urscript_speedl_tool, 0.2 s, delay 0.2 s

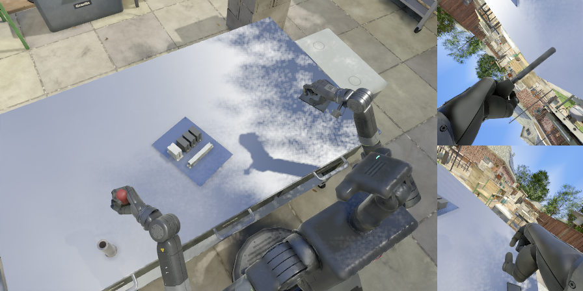R 414 988 808, -30 91 30, -64 -42 64, 5, tips 17 32 106, 18 62 108, 6 44 74, -10 41 66, -21 39 60. L -315 944 324, -99 10 -7, 5 -14 -99, 0, tips 35 -63 103, 20 -36 69, 5 -35 69, -9 -31 65, -21 -30 62. Base. Camera 1244, 4 87 50, 100 -4 0

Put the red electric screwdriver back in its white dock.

speedl(in_tool([0.002, 0.000, -0.001, 0.00, 0.00, 0.00]), a=5) # right
rq_move(242) # right
set_thumb([0.000, 0.000, 0.000]) # right
set_index([0.000, 0.000, 0.000]) # right
set_middle([0.000, 0.000, 0.000]) # right
set_ring([0.000, 0.000, 0.000]) # right
set_little([0.000, 0.000, 0.000]) # right
speedl(in_tool([0.032, 0.131, 0.182, -0.41, 0.05, -0.05]), a=5) # left
rq_move(255) # left
set_thumb([0.000, 0.000, 0.000]) # left
set_index([0.000, 0.000, 0.000]) # left
set_middle([0.000, 0.000, 0.000]) # left
set_ring([0.000, 0.000, 0.000]) # left
set_little([0.000, 0.000, 0.000]) # left
set_base([0.000, 0.000, 0.00])
